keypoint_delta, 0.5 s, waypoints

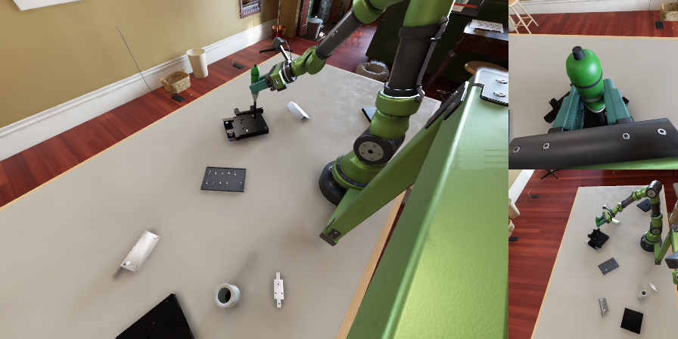R 5 358 651, -79 52 31, 36 -1 93, 31. Camera 537, 0 81 59, 100 0 0

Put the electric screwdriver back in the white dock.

R478459369508499427466500372
